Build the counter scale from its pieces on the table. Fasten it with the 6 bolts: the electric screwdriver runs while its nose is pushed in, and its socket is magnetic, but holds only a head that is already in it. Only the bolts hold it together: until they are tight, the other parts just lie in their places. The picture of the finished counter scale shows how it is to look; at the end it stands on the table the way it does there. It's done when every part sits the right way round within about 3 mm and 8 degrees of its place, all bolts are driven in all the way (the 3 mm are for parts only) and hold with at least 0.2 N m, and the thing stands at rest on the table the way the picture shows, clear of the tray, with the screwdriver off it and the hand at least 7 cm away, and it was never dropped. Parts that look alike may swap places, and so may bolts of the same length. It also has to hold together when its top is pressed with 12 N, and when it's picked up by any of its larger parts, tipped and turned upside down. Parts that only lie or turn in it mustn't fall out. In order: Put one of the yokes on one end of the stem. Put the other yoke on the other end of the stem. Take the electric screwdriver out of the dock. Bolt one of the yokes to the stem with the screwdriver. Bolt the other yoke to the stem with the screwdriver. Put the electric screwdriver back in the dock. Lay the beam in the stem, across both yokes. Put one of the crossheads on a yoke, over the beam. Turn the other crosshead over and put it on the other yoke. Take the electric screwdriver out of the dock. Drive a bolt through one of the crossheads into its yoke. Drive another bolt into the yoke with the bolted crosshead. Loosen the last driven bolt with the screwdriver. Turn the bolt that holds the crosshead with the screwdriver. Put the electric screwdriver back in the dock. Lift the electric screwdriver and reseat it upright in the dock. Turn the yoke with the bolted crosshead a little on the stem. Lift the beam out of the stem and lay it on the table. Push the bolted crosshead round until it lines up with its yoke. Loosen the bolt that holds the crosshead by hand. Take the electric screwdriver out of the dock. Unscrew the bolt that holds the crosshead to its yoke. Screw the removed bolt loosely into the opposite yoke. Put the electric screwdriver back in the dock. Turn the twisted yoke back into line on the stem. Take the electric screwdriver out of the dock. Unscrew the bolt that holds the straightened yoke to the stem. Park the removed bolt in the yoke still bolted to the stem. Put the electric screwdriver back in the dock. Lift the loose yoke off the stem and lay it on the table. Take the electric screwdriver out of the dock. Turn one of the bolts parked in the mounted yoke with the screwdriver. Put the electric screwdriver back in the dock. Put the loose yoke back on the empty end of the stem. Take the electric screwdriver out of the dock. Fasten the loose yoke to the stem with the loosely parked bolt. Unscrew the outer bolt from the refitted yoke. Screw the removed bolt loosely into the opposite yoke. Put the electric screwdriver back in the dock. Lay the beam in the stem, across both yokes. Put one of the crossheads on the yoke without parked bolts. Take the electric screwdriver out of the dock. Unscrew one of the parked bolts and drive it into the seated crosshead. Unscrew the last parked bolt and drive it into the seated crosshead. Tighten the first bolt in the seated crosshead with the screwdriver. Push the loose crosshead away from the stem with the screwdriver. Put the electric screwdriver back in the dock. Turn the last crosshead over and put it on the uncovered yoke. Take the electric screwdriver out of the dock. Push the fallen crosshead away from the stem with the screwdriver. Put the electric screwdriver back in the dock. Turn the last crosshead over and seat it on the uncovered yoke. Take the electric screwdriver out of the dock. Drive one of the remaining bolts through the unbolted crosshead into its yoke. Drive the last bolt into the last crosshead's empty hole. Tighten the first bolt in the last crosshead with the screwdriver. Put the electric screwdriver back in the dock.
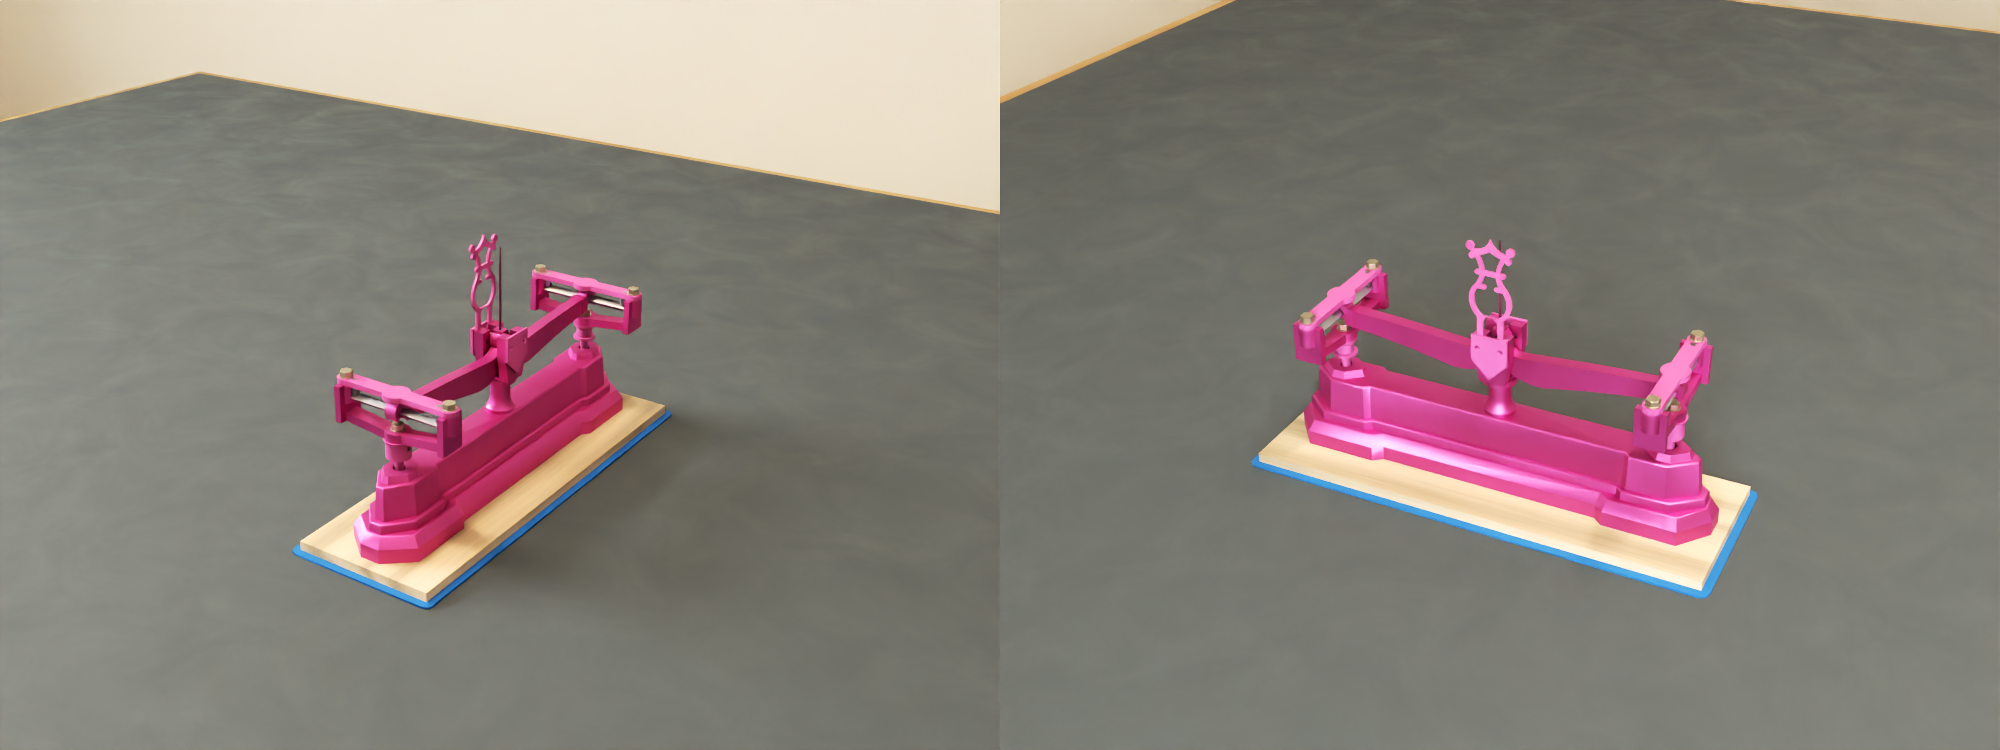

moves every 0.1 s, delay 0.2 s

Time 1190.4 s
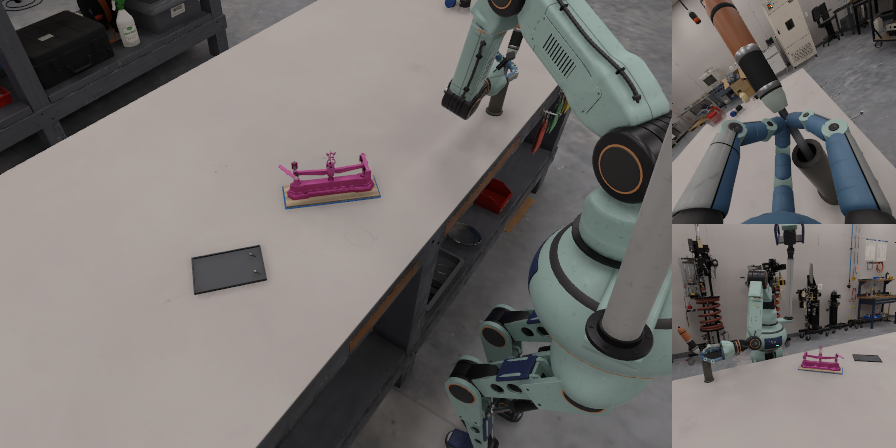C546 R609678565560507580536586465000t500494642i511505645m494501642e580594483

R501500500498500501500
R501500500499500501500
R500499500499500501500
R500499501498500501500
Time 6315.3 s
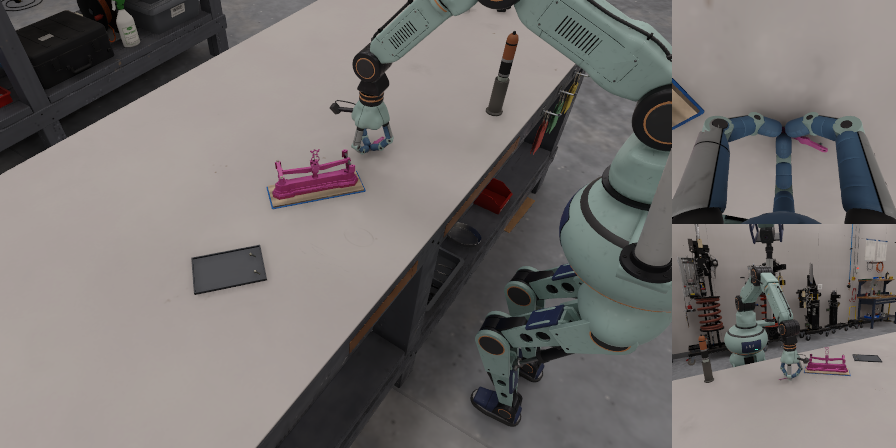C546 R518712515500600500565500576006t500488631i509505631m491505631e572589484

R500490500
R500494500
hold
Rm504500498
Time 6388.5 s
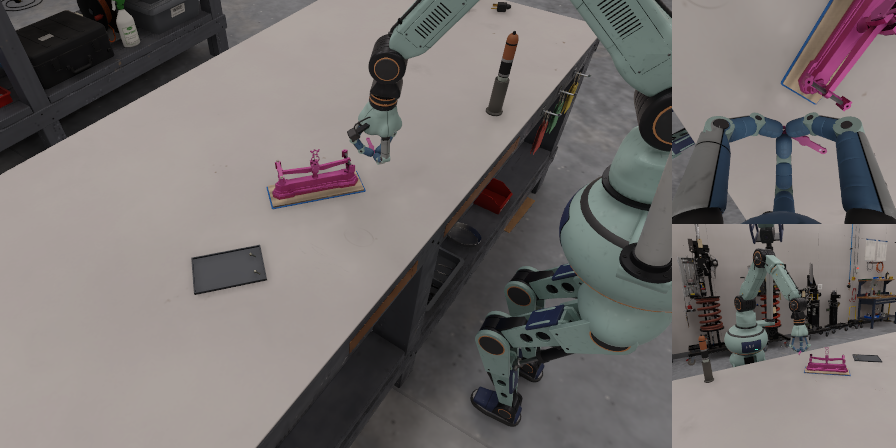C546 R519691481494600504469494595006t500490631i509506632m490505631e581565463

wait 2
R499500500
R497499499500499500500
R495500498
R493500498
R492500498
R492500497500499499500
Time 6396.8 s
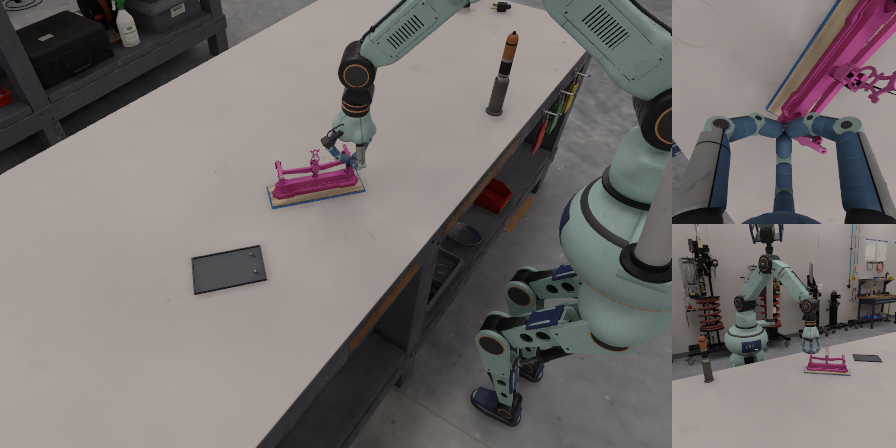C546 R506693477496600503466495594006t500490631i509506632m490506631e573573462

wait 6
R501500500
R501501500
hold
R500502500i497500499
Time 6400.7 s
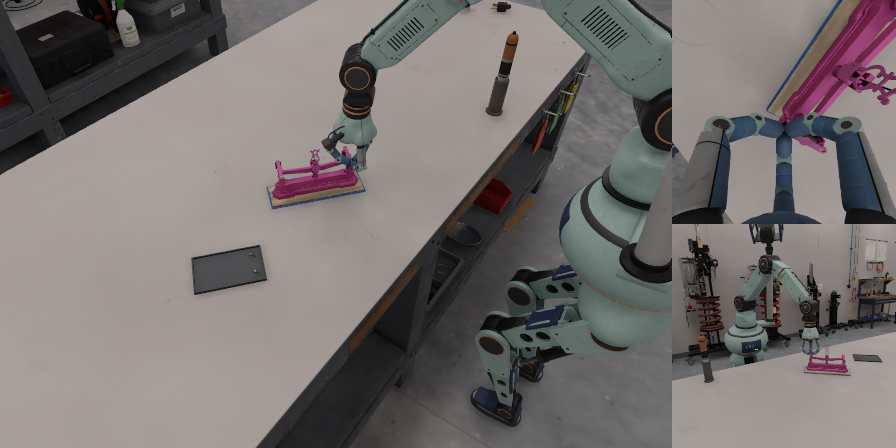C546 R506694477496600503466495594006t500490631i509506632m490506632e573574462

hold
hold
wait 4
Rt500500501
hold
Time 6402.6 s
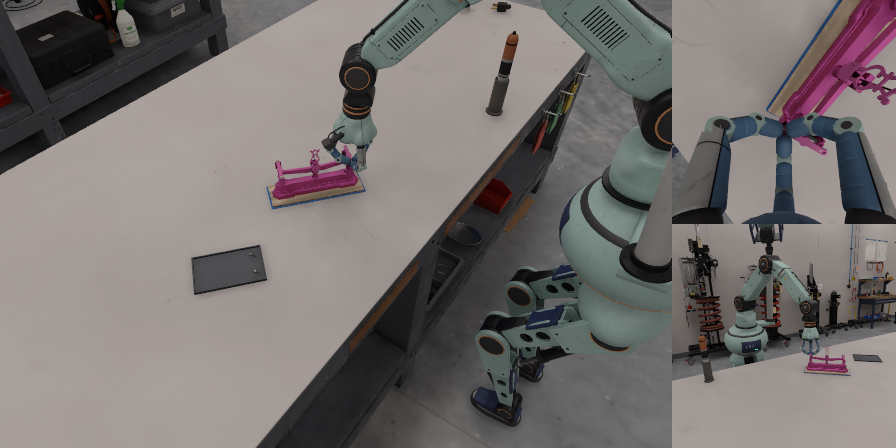C546 R506694477496600503466495594006t500490631i509506632m490506631e573574462

hold
Rt500501500i497498498m503499498
hold
hold
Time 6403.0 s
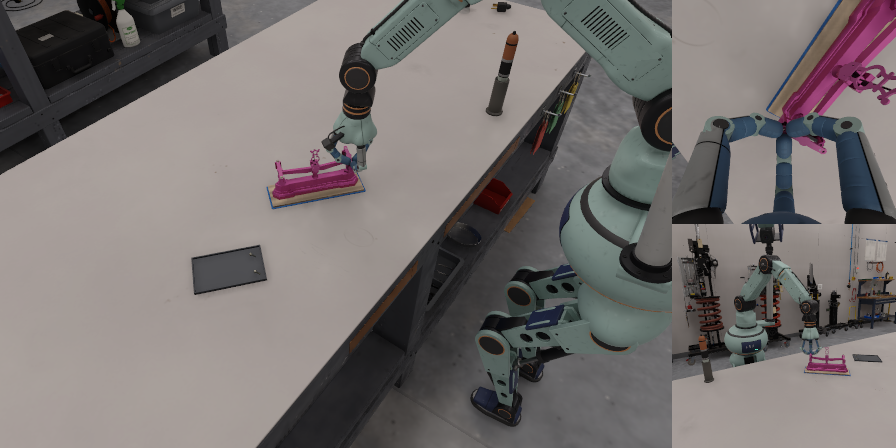C546 R506694477496600503466495594006t500490631i509506632m490506631e573574462

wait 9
Rm502499498
hold
hold
hold
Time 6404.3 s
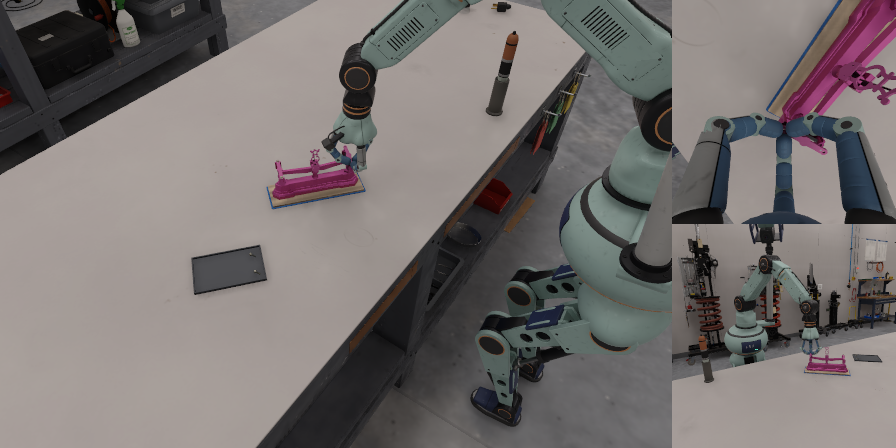C546 R506694477496600503466495594006t500490631i509506632m490505631e573574462

Rt500501499
hold
hold
R500500499
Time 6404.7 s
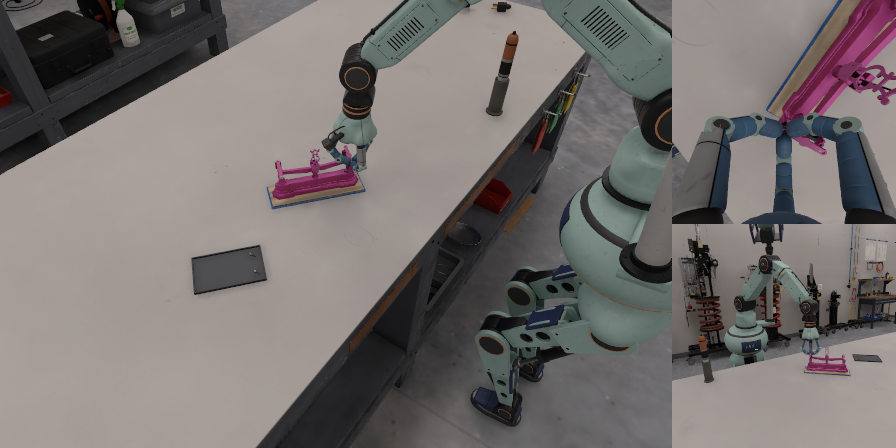C546 R506694477496600503466495594006t500490631i509506632m490505631e573574462

hold
R499500499
hold
hold
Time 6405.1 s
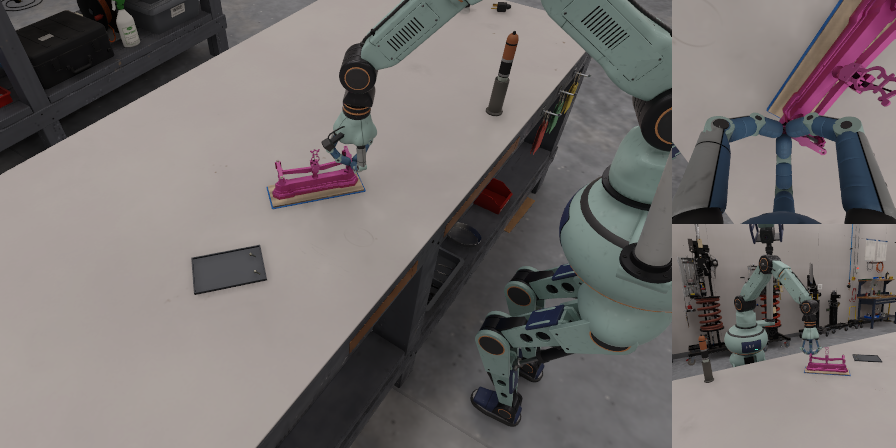C546 R506694477496600503466495594006t500490631i509506632m490505631e573574462

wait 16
Rm503499499
hold
hold
hold
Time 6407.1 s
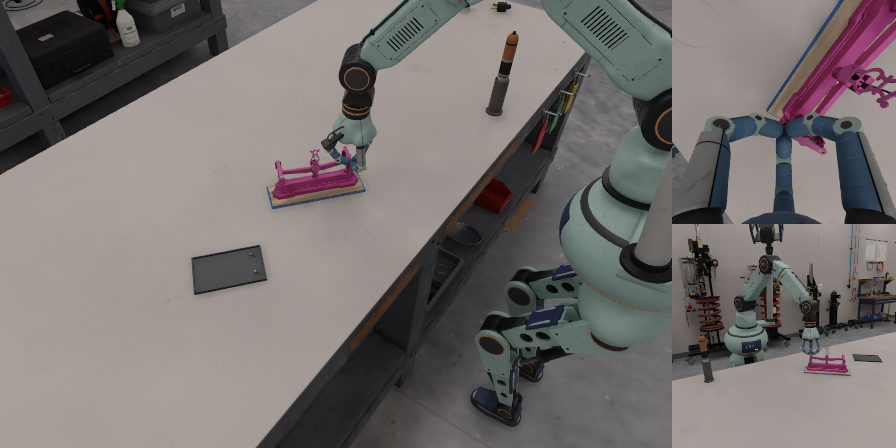C546 R506694477496600503466495594006t500490631i509506632m490505632e573574462

Ri497499498
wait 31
Rm503499498
hold
hold
hold
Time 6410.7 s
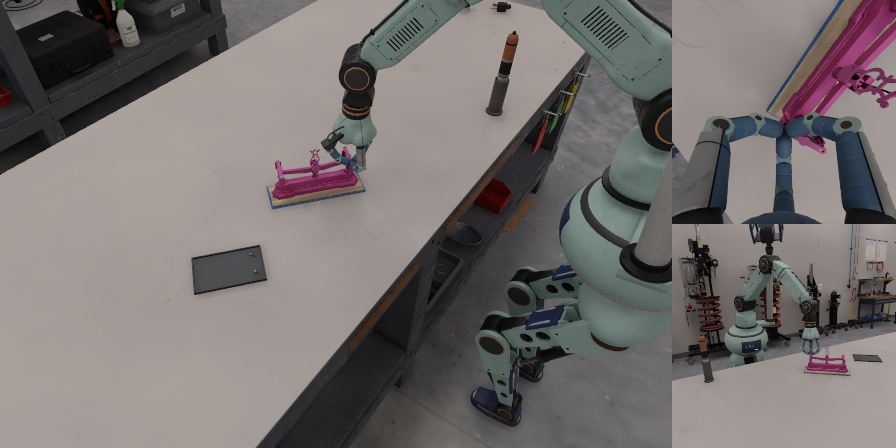C546 R506694477496600503466495594006t500490631i509506632m490505632e573574462

hold
hold
hold
Ri497500499
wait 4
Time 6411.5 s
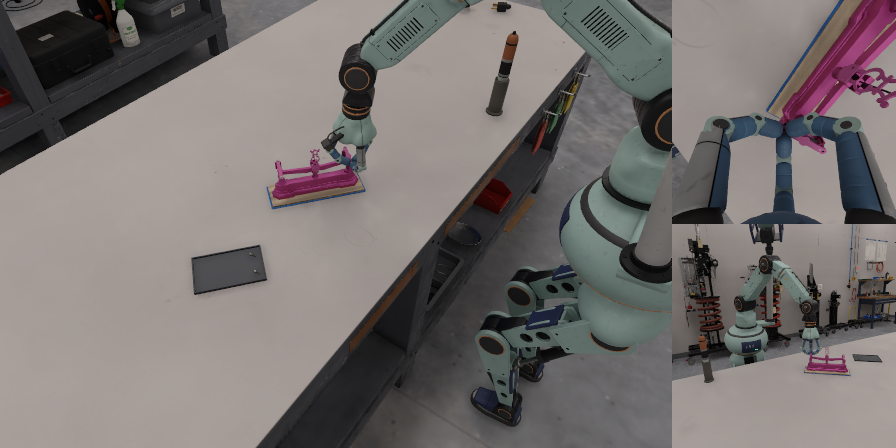C546 R506694477496600503466495594006t500490631i509506632m490505632e573574462

hold
hold
hold
hold
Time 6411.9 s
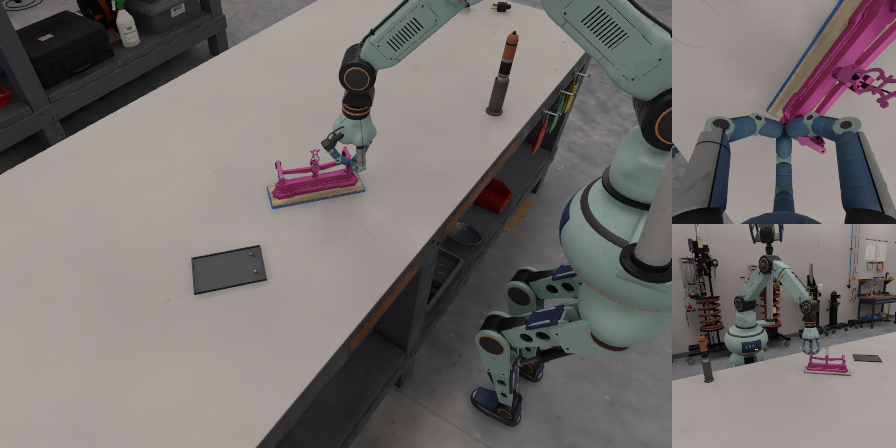C546 R506694477496600503466495594006t500490631i509506632m490505632e573574462

hold
hold
hold
hold
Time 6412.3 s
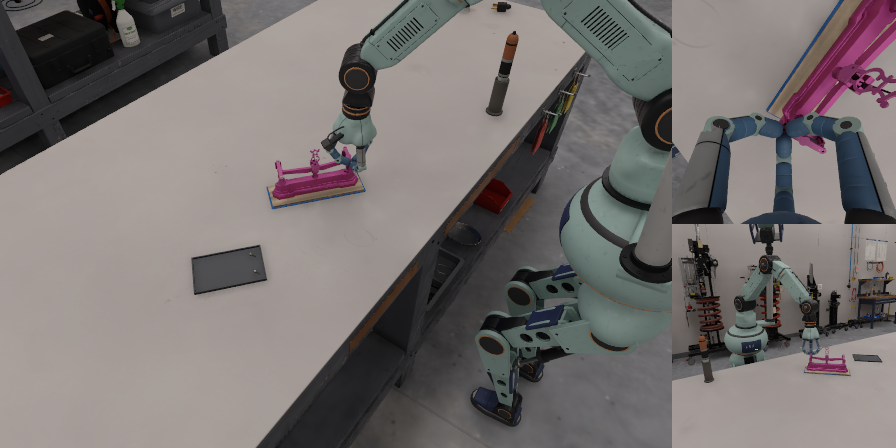C546 R506694477496600503466495594006t500490631i509506632m490505632e573574462

hold
hold
hold
hold
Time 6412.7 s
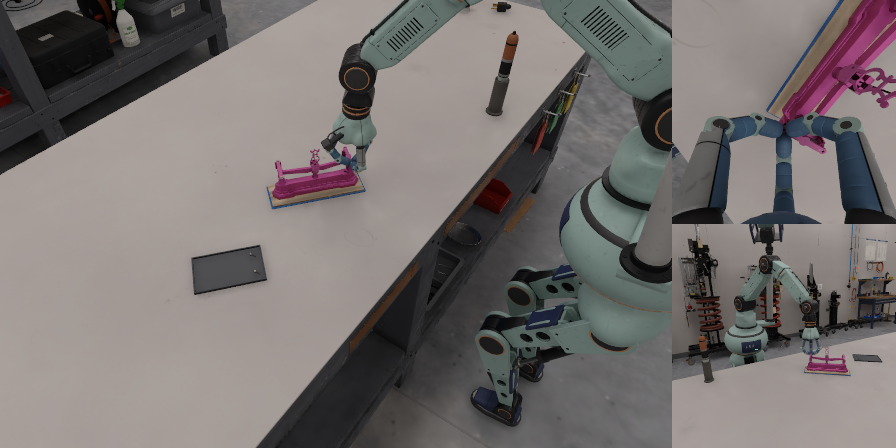C546 R506694477496600503466495594006t500490631i509506632m490505632e573574462

hold
hold
hold
hold
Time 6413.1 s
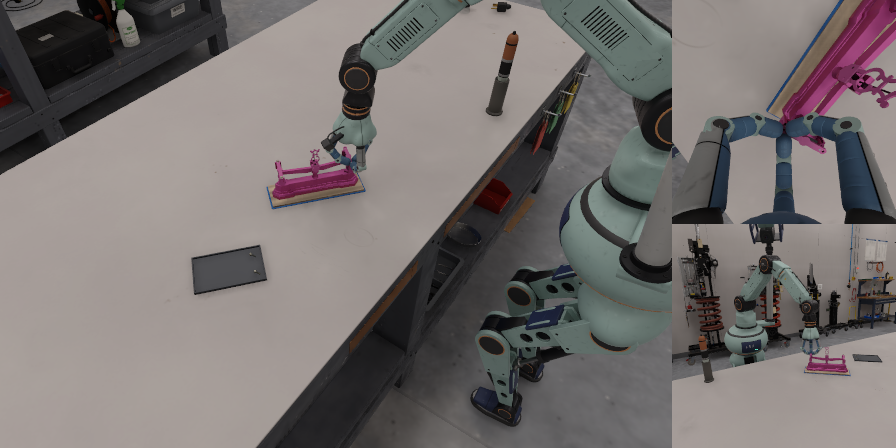C546 R506694477496600503466495594006t500490631i509506632m490505632e573574462

R500500499
hold
R501500499
hold
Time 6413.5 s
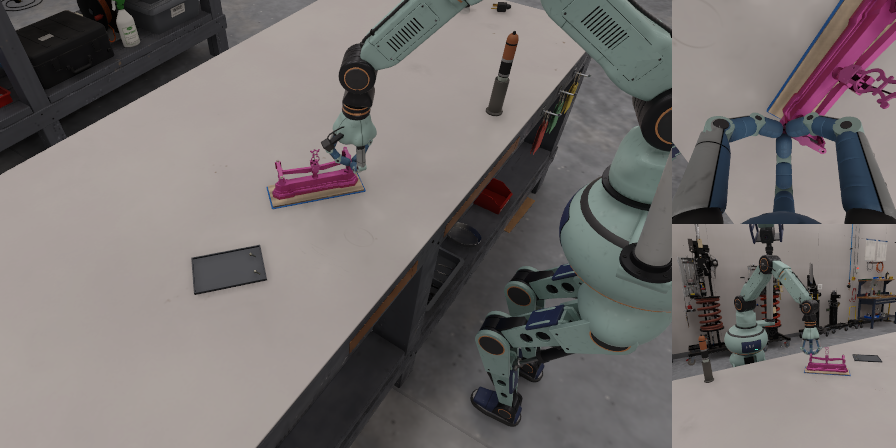C546 R506694476496600503466495594006t500490631i509506632m490505632e573574461

Ri497499498
hold
hold
hold
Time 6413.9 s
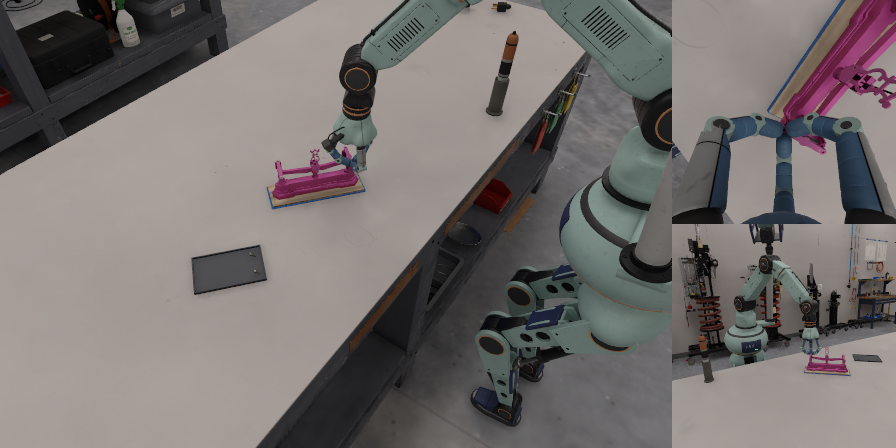C546 R506694476496600503466495594006t500490631i509506632m490506632e573574461

hold
hold
hold
hold
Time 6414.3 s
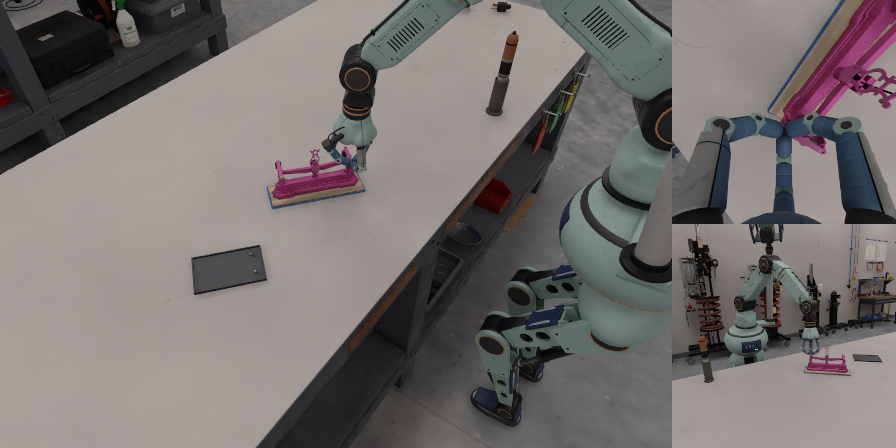C546 R506694476496600503466495594006t500490631i509506632m490506632e573574461

hold
hold
hold
hold
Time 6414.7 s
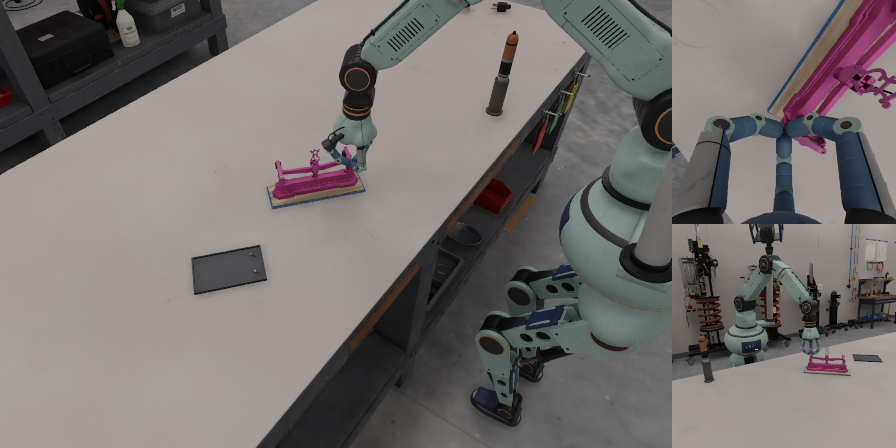C546 R506694476496600503466495594006t500490631i509506632m490506632e573574461

hold
hold
hold
hold
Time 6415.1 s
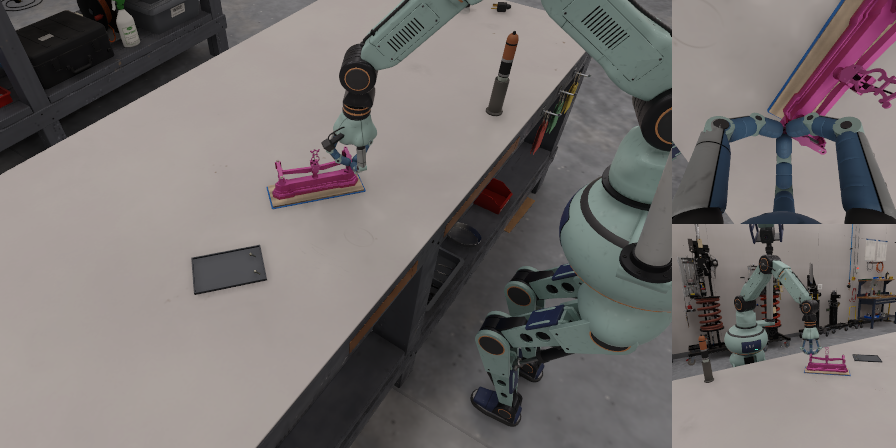C546 R506694476496600503466495594006t500490631i509506632m490506632e573574461

hold
hold
hold
hold
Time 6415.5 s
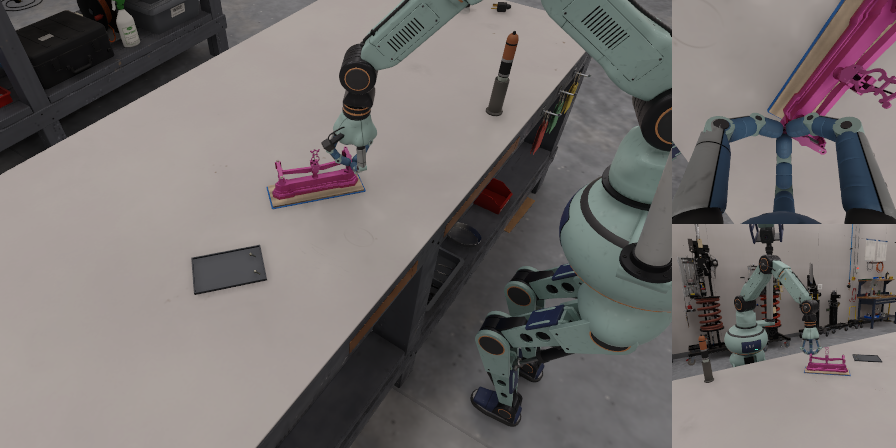C546 R506694476496600503466495594006t500490631i509506632m490506632e573574461

hold
hold
hold
hold
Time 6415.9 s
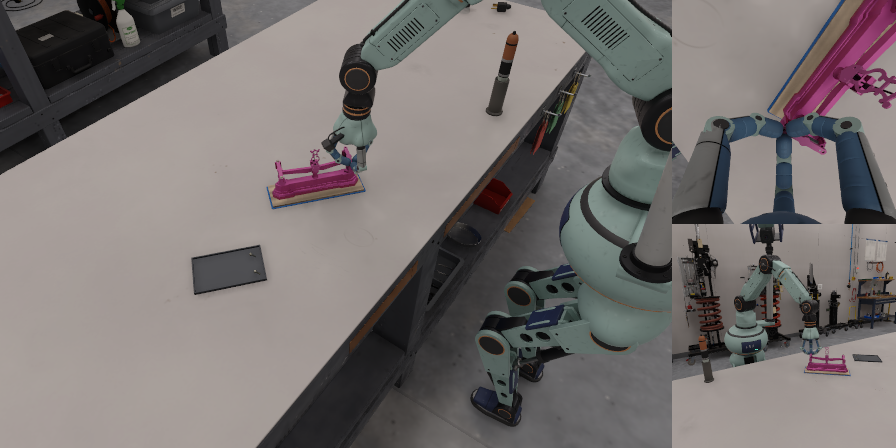C546 R506694476496600503466495594006t500490631i509506632m490506632e573574461

hold
hold
hold
hold
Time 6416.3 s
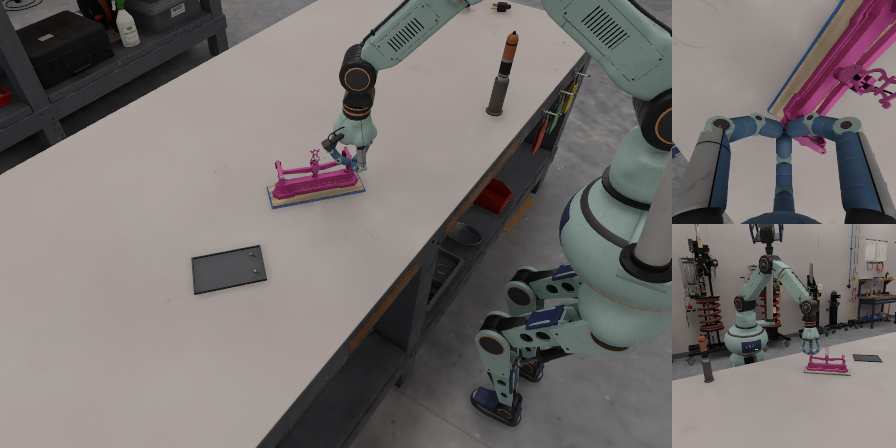C546 R506694476496600503466495594006t500490631i509506632m490506632e573574461

hold
hold
hold
hold
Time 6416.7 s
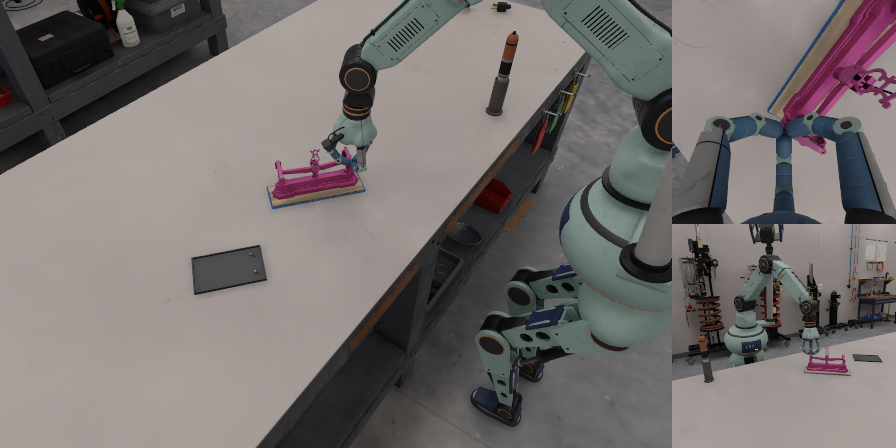C546 R506694476496600503466495594006t500490631i509506632m490506632e573574461

hold
hold
hold
hold
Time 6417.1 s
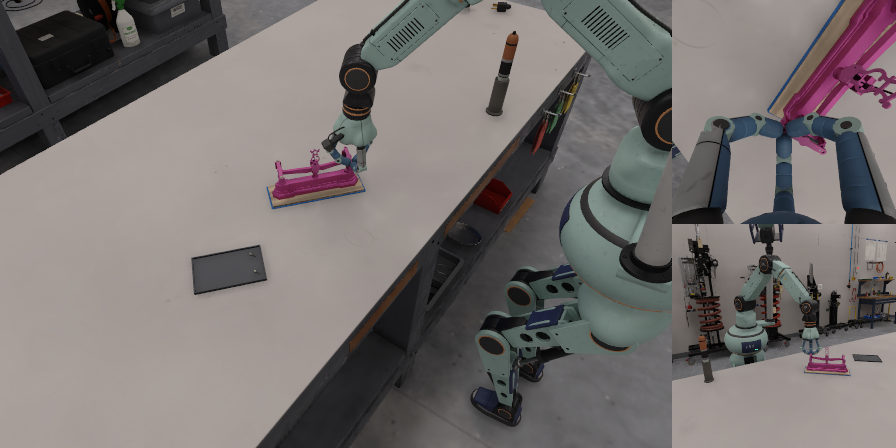C546 R506694476496600503466495594006t500490631i509506632m490506632e573574461

hold
hold
Rm504499497
hold
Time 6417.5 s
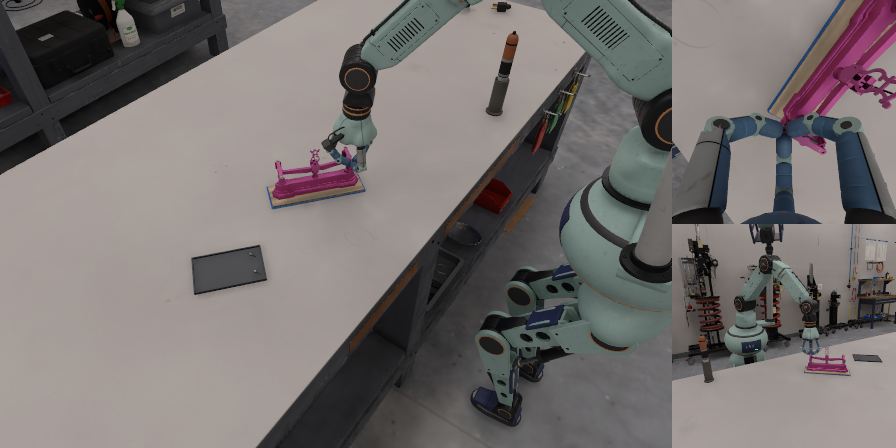C546 R506694476496600503466495594006t500490631i509506632m490506632e573574461

hold
hold
hold
hold
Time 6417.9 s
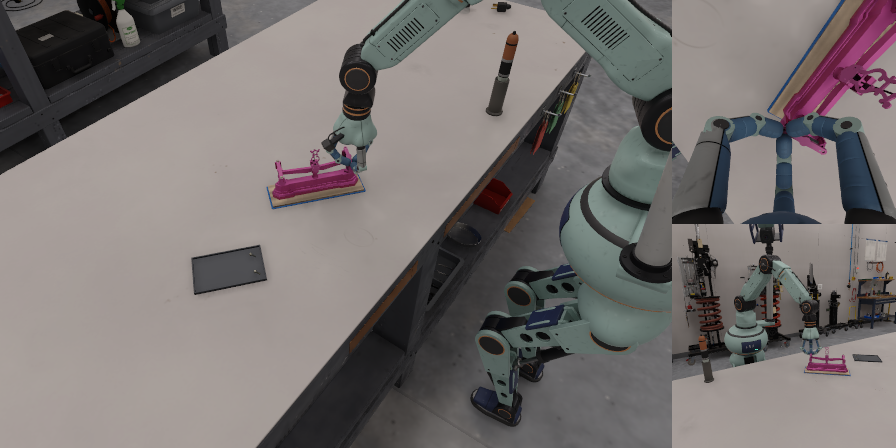C546 R506694476496600503466495594006t500490631i509506632m490506632e573574461

hold
hold
hold
hold
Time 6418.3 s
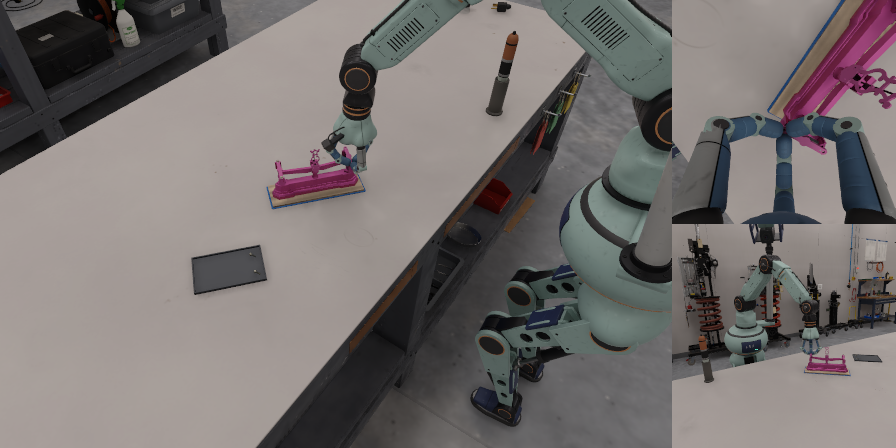C546 R506694476496600503466495594006t500490631i509506632m490506632e573574461

hold
hold
hold
hold
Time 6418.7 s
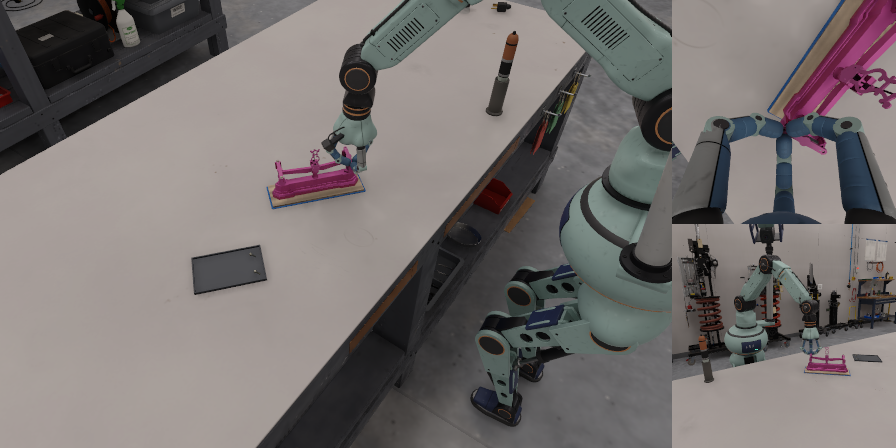C546 R506694476496600503466495594006t500490631i509506632m490506632e573574461

hold
hold
hold
hold
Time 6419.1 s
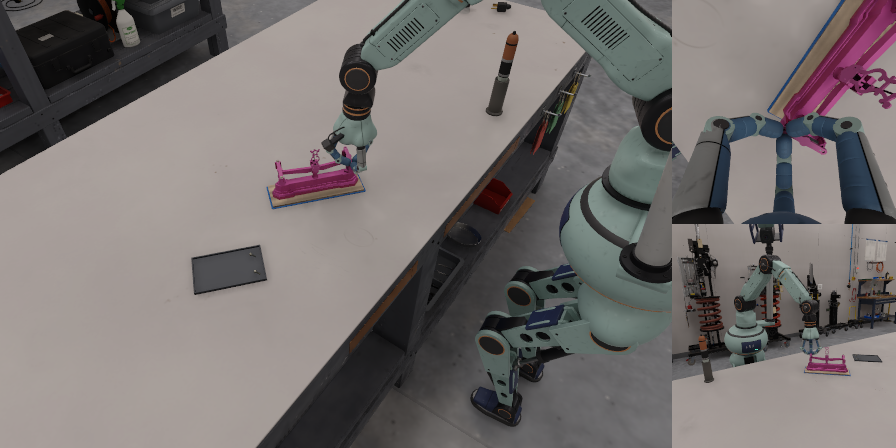C546 R506694476496600503466495594006t500490631i509506632m490506632e573574461

hold
hold
hold
hold
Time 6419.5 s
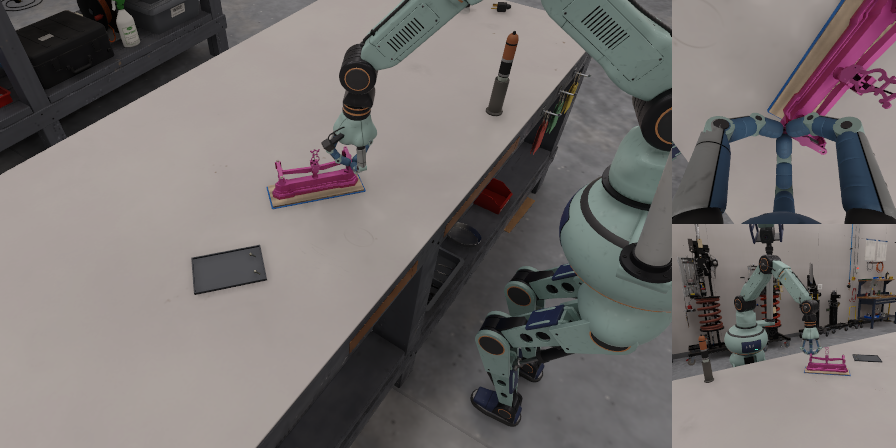C546 R506694476496600503466495594006t500490631i509506632m490506632e573574461

hold
hold
hold
hold
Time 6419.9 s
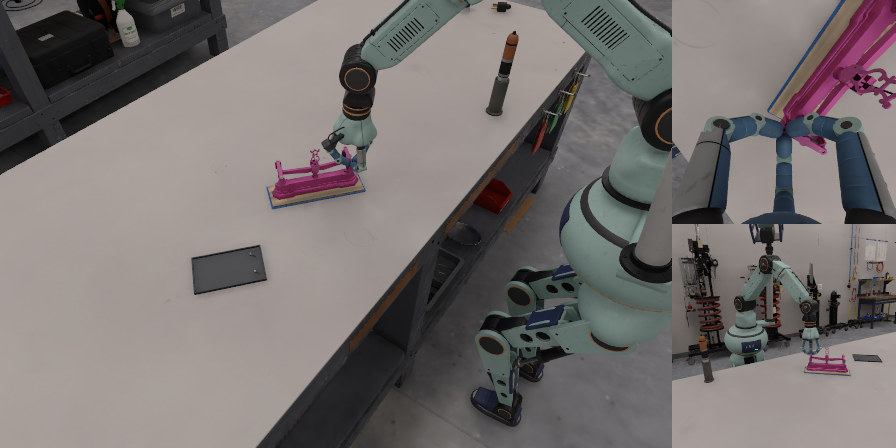C546 R506694476496600503466495594006t500490631i509506632m490506632e573574461

hold
hold
hold
Rt500500501
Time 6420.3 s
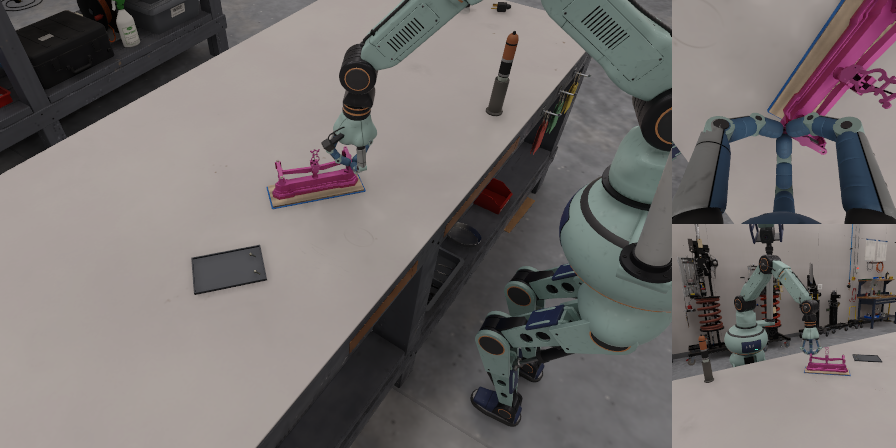C546 R506694476496600503466495594006t500490631i509506632m490506632e573574461

hold
Rt500501500i497498498m502498498
hold
hold
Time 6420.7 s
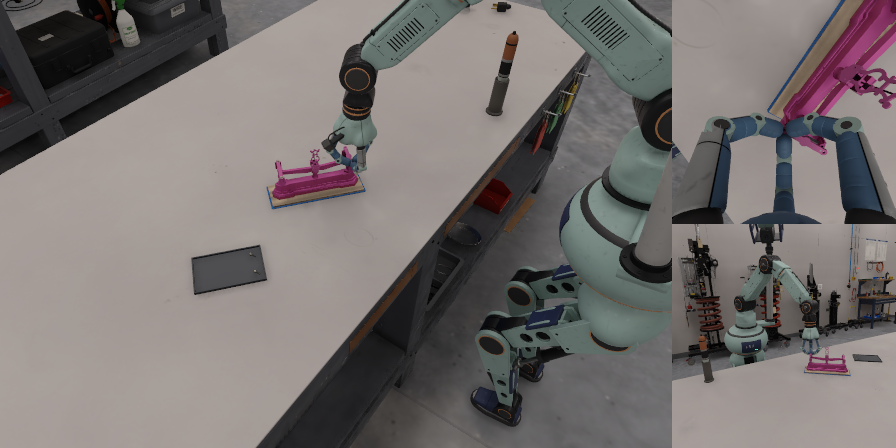C546 R506694476496600503466495594005t500490631i509506632m490506632e573574461

Rm503499498
hold
hold
hold
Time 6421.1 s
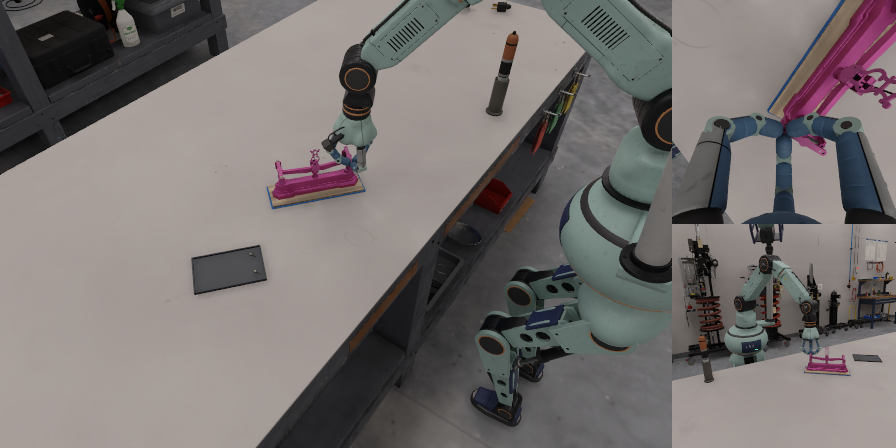C546 R506694476496600503466495594005t500490631i509506632m490505632e573574461

hold
hold
hold
hold
